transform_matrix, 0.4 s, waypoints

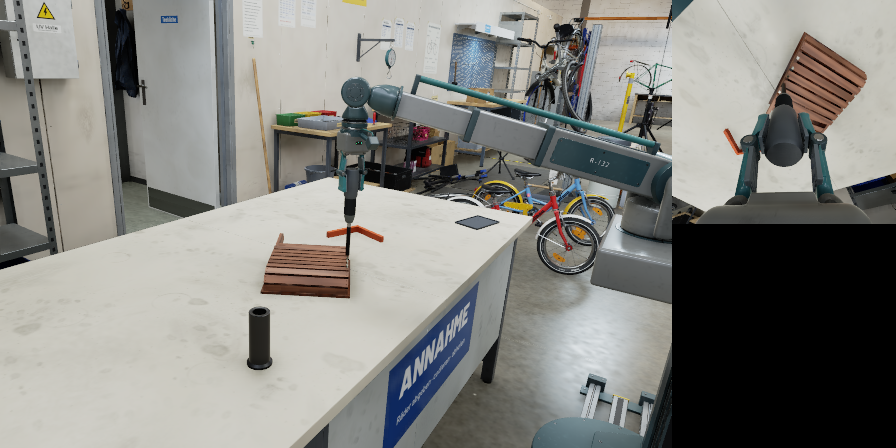R 710 349 249, 0 1 -100, 47 88 0, 36. Base. Camera 84 1383 540, 51 -80 -31, -83 -55 4
matrix: -0.881 0.472 -0.002 0.710 0.472 0.881 0.005 0.349 0.004 0.004 -1.000 0.249; gripper: 0.036
base: 0.000 0.000 0.000

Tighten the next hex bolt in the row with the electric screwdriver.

matrix: -0.884 0.467 -0.003 0.710 0.467 0.884 0.007 0.349 0.005 0.005 -1.000 0.244; gripper: 0.027
